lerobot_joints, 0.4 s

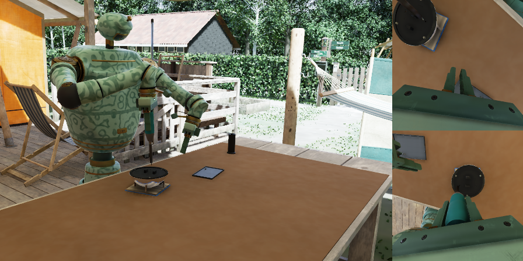R joints 80 33 -67 108 127 -129 86, 459 -122 244, 2 7 -100, 51 -86 -5, 37. L joints 60 23 -60 89 105 -107 -61, 486 58 115, -9 -33 -94, -52 82 -24, 12. Torso joints 324. Base. Camera 1463 -1126 522, -60 78 -20, 79 61 3
{"right_j1.pos": 80.0, "right_j2.pos": 32.9, "right_j3.pos": -66.6, "right_j4.pos": 107.9, "right_j5.pos": 126.7, "right_j6.pos": -129.1, "right_j7.pos": 86.3, "right_grip.pos": 34, "left_j1.pos": 60.1, "left_j2.pos": 22.8, "left_j3.pos": -59.6, "left_j4.pos": 88.6, "left_j5.pos": 104.7, "left_j6.pos": -107.3, "left_j7.pos": -60.8, "left_grip.pos": 11, "t1.pos": 323.9, "forward.pos": 0.0, "left.pos": 0.0, "turn_left.pos": 0.0}

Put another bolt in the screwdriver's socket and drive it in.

{"right_j1.pos": 81.9, "right_j2.pos": 30.2, "right_j3.pos": -69.7, "right_j4.pos": 105.3, "right_j5.pos": 127.9, "right_j6.pos": -131.7, "right_j7.pos": 88.8, "right_grip.pos": 25, "left_j1.pos": 59.4, "left_j2.pos": 24.9, "left_j3.pos": -58.8, "left_j4.pos": 88.2, "left_j5.pos": 102.4, "left_j6.pos": -112.2, "left_j7.pos": -91.5, "left_grip.pos": 21, "t1.pos": 324.7, "forward.pos": 0.0, "left.pos": 0.0, "turn_left.pos": 0.0}
